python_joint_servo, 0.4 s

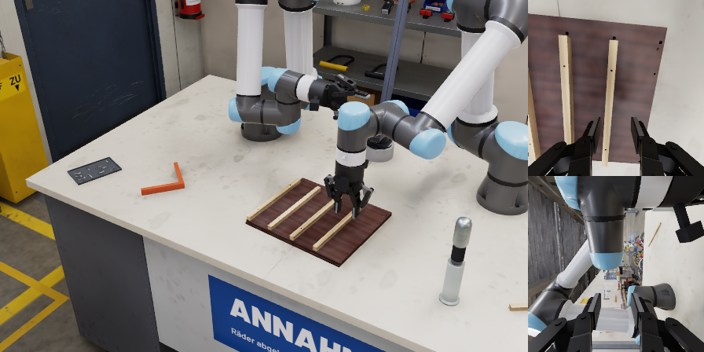R joints 22 16 147 252 27 -90, 250 31 299, 9 100 0, 0 0 -100, 42. L joints 26 11 121 133 90 -154, 430 90 80, 1 0 -100, 1 100 0, 42. Camera 1658 630 1026, -71 -46 -54, -54 84 -2
right.servo_j([0.378, 0.278, 2.557, 4.405, 0.464, -1.572])
right.gripper.move(0.042)
left.servo_j([0.458, 0.194, 2.107, 2.316, 1.576, -2.695])
left.gripper.move(0.042)

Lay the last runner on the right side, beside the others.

right.servo_j([0.379, 0.278, 2.557, 4.404, 0.465, -1.573])
left.servo_j([0.390, 0.058, 2.226, 2.323, 1.596, -2.466])
